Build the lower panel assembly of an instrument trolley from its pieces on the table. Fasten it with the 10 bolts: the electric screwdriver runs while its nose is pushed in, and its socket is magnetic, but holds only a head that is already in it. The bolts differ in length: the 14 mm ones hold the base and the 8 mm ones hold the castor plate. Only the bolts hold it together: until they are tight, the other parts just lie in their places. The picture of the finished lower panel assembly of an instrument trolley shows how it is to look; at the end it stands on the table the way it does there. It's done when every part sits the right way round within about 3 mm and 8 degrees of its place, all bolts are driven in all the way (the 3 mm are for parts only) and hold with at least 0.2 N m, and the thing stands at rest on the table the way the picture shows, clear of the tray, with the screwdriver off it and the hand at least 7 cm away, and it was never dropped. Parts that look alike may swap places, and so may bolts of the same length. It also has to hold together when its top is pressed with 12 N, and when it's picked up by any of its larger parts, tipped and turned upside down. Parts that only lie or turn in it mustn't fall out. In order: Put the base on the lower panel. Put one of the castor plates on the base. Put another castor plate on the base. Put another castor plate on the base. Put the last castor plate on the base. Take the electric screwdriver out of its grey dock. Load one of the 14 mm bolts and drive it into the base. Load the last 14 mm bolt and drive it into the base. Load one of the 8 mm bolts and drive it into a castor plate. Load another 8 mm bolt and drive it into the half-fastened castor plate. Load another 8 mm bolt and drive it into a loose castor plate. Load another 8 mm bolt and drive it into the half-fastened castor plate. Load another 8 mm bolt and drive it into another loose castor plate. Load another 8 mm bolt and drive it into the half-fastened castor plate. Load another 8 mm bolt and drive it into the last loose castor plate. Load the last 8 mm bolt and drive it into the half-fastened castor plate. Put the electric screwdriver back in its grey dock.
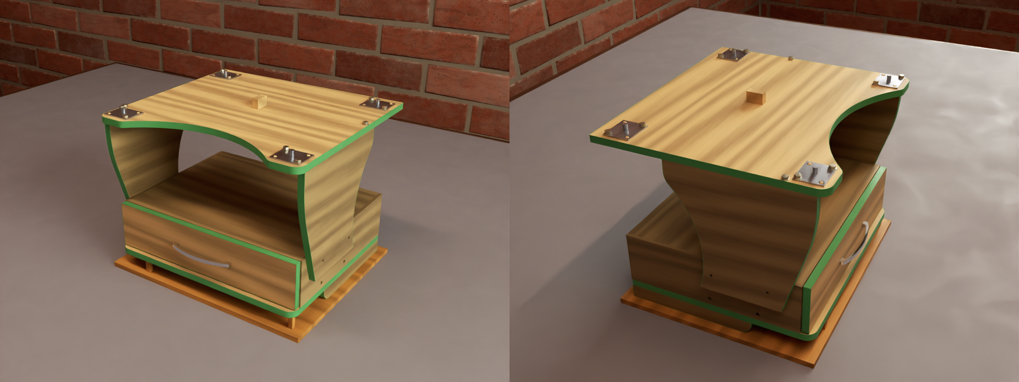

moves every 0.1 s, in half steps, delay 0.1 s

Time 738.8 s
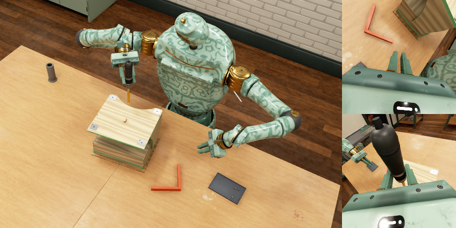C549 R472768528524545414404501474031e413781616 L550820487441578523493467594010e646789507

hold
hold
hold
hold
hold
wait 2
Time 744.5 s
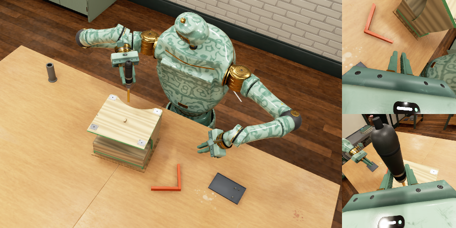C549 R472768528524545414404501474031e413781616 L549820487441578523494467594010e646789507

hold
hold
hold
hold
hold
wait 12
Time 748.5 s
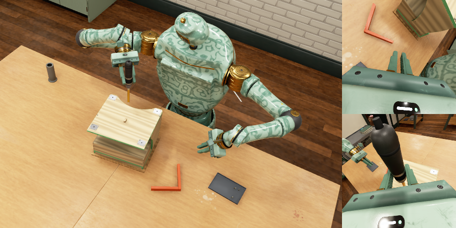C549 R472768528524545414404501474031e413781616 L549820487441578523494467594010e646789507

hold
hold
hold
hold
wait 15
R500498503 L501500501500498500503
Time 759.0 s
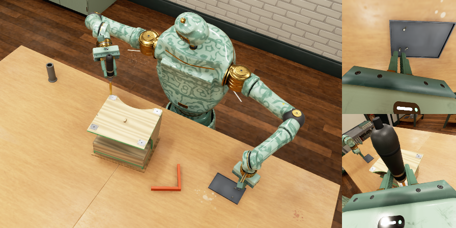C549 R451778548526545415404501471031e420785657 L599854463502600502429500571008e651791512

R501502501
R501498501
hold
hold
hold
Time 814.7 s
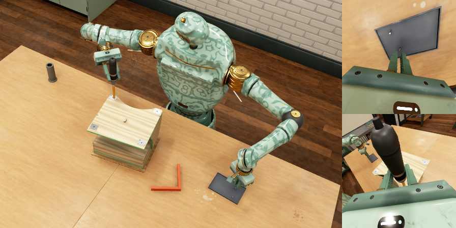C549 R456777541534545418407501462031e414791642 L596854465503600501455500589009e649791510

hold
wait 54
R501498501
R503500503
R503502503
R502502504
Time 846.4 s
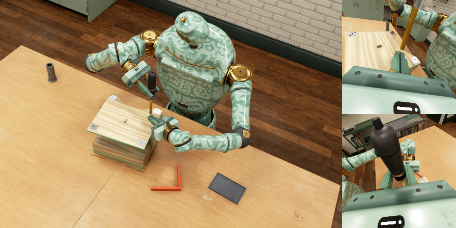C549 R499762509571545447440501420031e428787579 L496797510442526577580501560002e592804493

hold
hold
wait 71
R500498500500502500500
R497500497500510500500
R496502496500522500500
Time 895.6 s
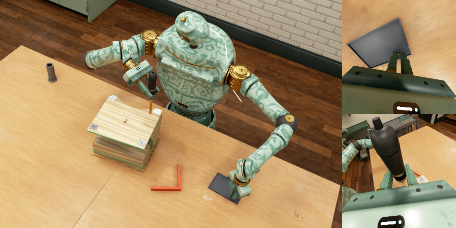C549 R498762508565546440432501427031e427784581 L592856451498600499537500407012e642792504

L501506501500490500500
L501508501
L500508500
L499506501
L500504503
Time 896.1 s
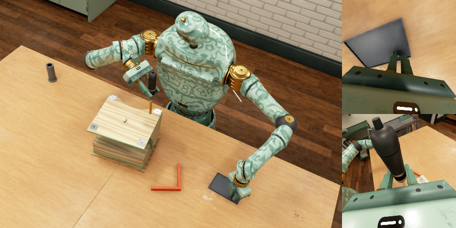C549 R498762508565546440432501427031e427784581 L592858451498600499542500409012e642793504

L501498501
hold
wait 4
L499498501500500500497
hold
L500498503500500500497
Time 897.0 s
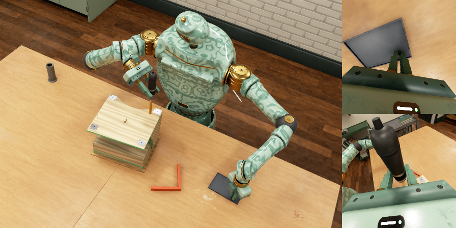C549 R498762508565546440432501427031e427784581 L592858451498600499542500409007e642793504

hold
hold
hold
hold
L500500500500500500507
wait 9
L501500501
hold
L501500501500500500514
L501500501500500500506
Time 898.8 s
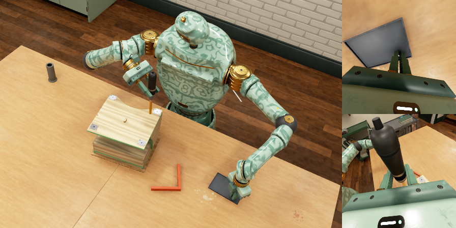C549 R498762508565546440432501427031e427784581 L592858451498600499542500409006e642793504

hold
hold
hold
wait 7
L501502501
L501504501
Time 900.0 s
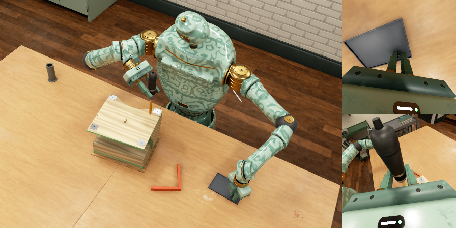C549 R498762508565546440432501427031e427784581 L592858451498600499542500409012e642793504

L501504501
L500502503
L500502503
hold
L500498500500500500497
hold
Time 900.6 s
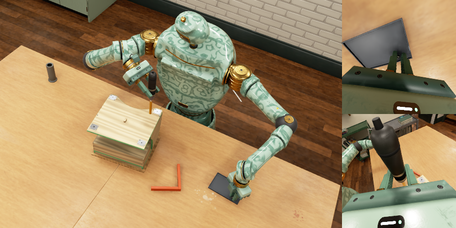C549 R498762508565546440432501427031e427784581 L592859451498600499542500409012e642793505

L501498501500500500497
hold
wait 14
L499498501
L499494501
L499488501
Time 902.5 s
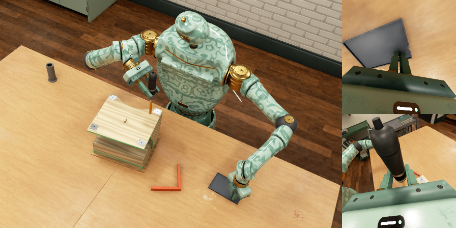C549 R498762508565546440432501427031e427784581 L592859451498600499542500409006e642793504

L502486504
L508490512
L511496518
L512498522
L511500521
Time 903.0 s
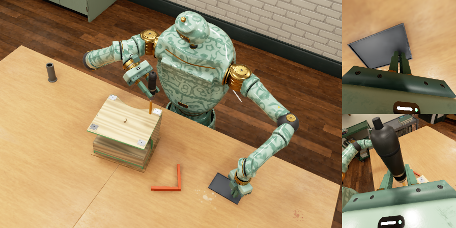C549 R498762508566546440432501427031e427784581 L593857454498600499542500409006e644792506

L509504514
L505506507
L503508503
L501508501
hold
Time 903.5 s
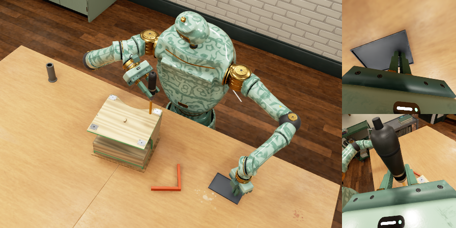C549 R498762508565546440432501427031e427784581 L595858456498600499542500409006e646793508

L499500501500500500505
hold
hold
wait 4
L501496501
L501492501
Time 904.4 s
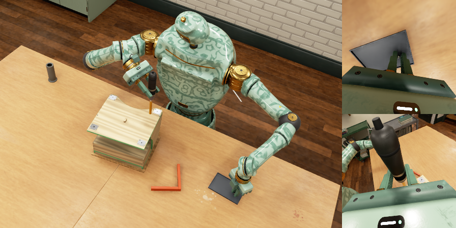C549 R498762508565546440432501427031e427784581 L595859456498600499542500409011e646793508

L499486501
L497484500500500500503
L496484499
L493486496500500500495
L488488495
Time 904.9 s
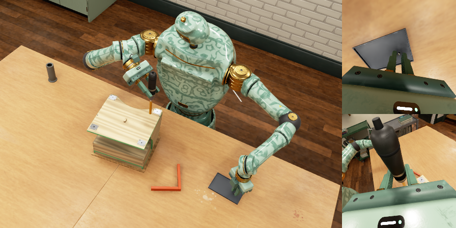C549 R498762508565546440432501427031e427784581 L594856456498600499542500409014e646792507

L486490495
L490494496
L494498497
hold
hold
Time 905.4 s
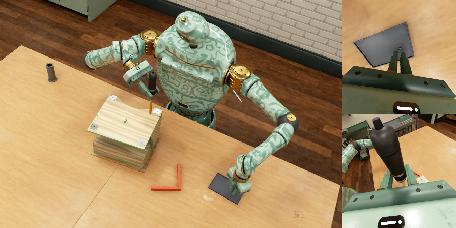C549 R498762508565546440432501427031e427784581 L591854454498600499542500409009e644792506

L500498503
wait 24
L501500501500502500500
L501502501499504501500
L501506501499506501500
L500508503500508500500
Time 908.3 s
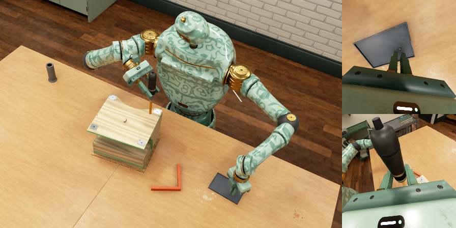C549 R498762508565546440432501427031e427784581 L591855454498600499540500408009e644792506

L500510503
L500510503
L501510501
L501510501
L500506500
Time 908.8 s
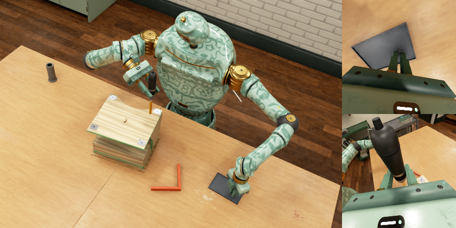C549 R498762508565546440432501427031e427784581 L591858455498600499537500407009e644793506

L500502500
L500502500
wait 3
L501498501
hold
hold
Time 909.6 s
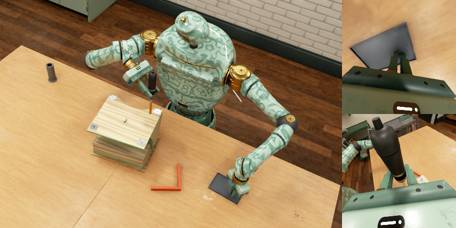C549 R498762508565546440432501427031e427784581 L592859455498600499537500407009e643793506

hold
L500498500500500500497
hold
hold
L501498501499500501497
hold
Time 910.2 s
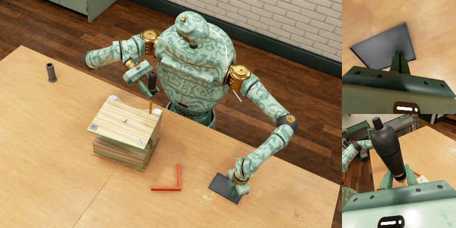C549 R498762508565546440432501427031e427784581 L591859454498600499537500407002e643793506

hold
L499500501500500500507
hold
hold
L501498501500500500507
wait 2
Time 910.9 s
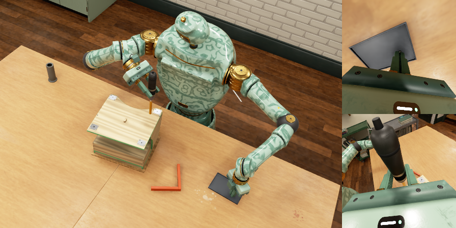C549 R498762508565546440432501427031e427784581 L591859454497600499537500407002e644793506

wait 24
L500498500500500500490
L500492500
L499484501
L500472503500502500500
L495464506500508500500
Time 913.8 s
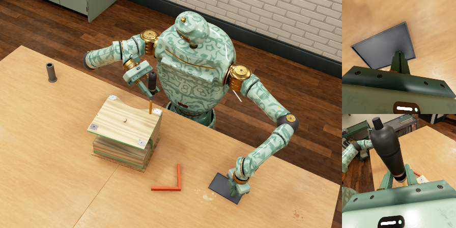C549 R498762508565546440432501427031e427784581 L591857454497600499537500407002e644793506

R500498503500502500500 L484460512500522506500
R500498503500506500500 L470462521502540513500
R500498503500512500500 L453462531504562520500
R499498501500516500500 L440460537501578525500
R499498501500518500500 L434458540494586530500
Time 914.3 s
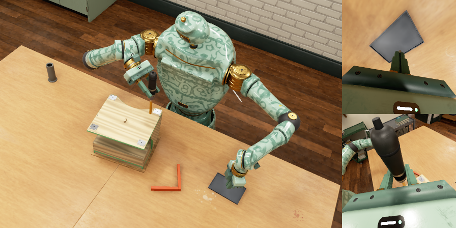C549 R498762508562546436428501431031e426784581 L583847459487599503501503400002e644791506

R499496501500516500500 L433458542492586533500
R501496501499510501500 L431458540489584533500
R500496500499506499500 L428458540485584535500
L430458542479582538500
L433456542477580541500e496496496
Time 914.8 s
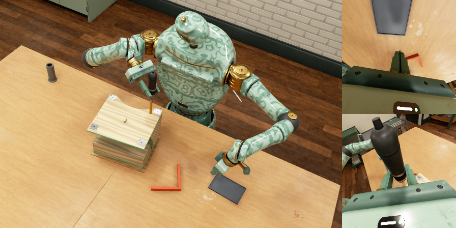C549 R498762508555546430421501439031e426782582 L564836469464593512432483429002e643790505

L436456542474578541500
L436456542470576543500
L434458540465574544500
L434458540461570546500
L433456542459568549500
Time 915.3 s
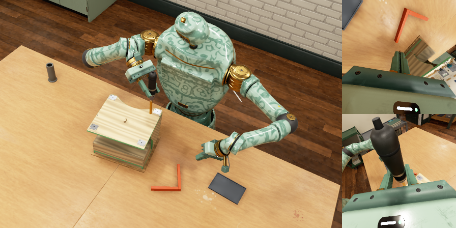C549 R498762508555546430421501439031e426782582 L546825480443579521418443496002e641790504

L434454543456564549500
L431452543452562551500
L431452543450558552500
L434452540449554554500
L437454537446552554500
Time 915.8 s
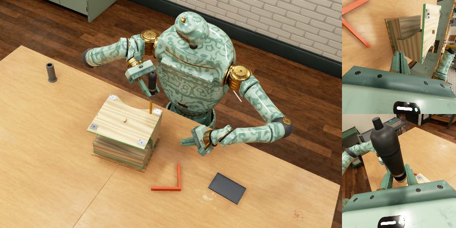C549 R498762508555546430421501439031e426782582 L529812492426560529466429561002e636794501

L438458539442548555500
L438458541439542555500e471524490
L437456540438538557500
L437454537440534554500
L442464534450526546500
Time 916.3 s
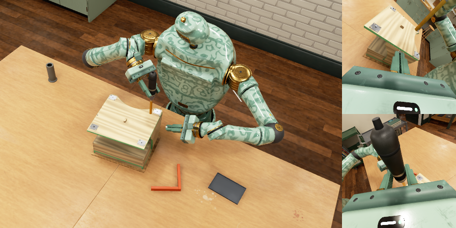C549 R498762508555546430421501439031e426782582 L513801502414538535526472592002e628800498

L451474531462516536500
L457484526478508521500
L461492522492504509500
L466496520
L472500516
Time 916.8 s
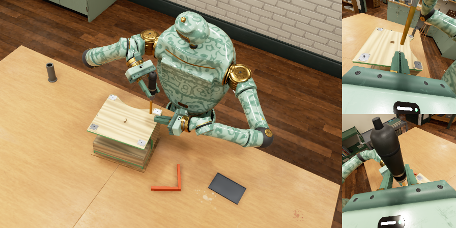C549 R498762508555546430421501439031e426782582 L500797509411527538539501592002e617805495

L482500511
L492498503
hold
hold
hold
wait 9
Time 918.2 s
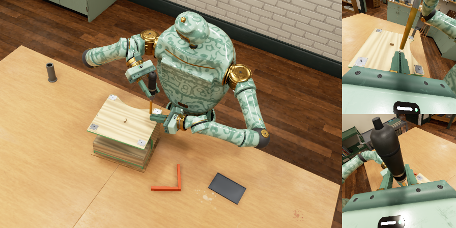C549 R498762508555546430421501439031e426782582 L497797511411527538539501592002e613805494

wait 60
R501498501500506500500
R501500499500516500500
R501502499500524500500
R500504497500526500500
R499502499500526500500
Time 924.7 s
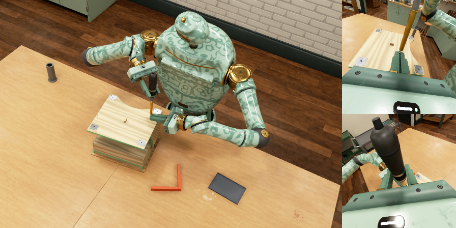C549 R498763507546546424414502449031e426781582 L497797511411527538539501592002e613805494

R497502500500524500500
R497502500499522501500
R497502500499518501500
R499502501500514500500
R499500501500512500500
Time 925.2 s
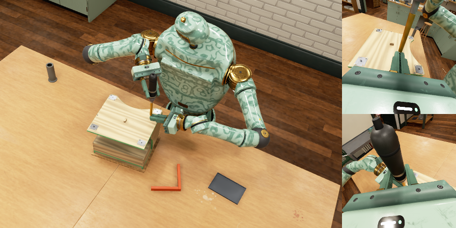C549 R497764506530546416406502467031e427776582 L497797511411527538539501592002e613805494

R499500501499512501500
R500500503499514501500
R499502501499512501500
R501496501500494500500
hold
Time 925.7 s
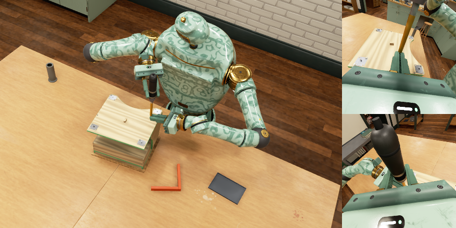C549 R497764507522545414403501476031e428773581 L497797511411527538539501592002e613805494

hold
hold
hold
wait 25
L501500501500500500514
L501500501500500500508
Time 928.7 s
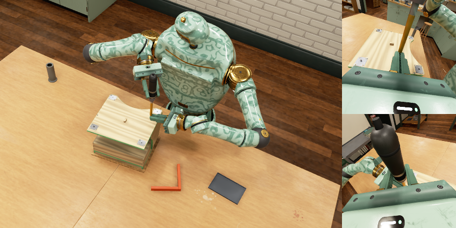C549 R497764506526546415404502472031e428774582 L497797511411527538539501592002e613805494

hold
hold
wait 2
L501498501
L504496498
L512494495
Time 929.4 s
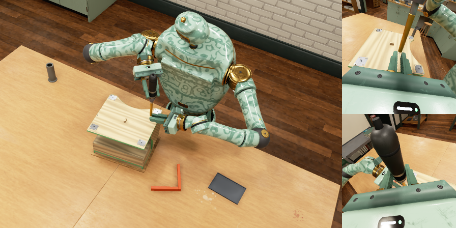C549 R497764506525546415404502472031e428774582 L497797511411527538539501592010e613805494

L528490490
L540486485500500500504
L547482483
R502498504 L551480482500500500513
R503500508500498500500 L557474479
